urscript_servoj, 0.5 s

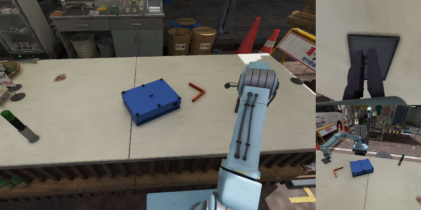R joints 25 60 -12 61 -8 70 50, 636 -338 64, -1 -2 -100, 96 -28 0, 6. Torso joints 464. Base. Camera 20 180 693, 69 -4 -72, -6 -100 0
servoj([0.4360, 1.0515, -0.2018, 1.0603, -0.1452, 1.2271, 0.8799])
rq_move(234)
set_torso([0.464])
set_base([0.000, 0.000, 0.0000])

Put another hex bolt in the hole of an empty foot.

servoj([0.4557, 0.8653, -0.0266, 1.2909, -0.0653, 1.3089, 0.6662])
rq_move(255)
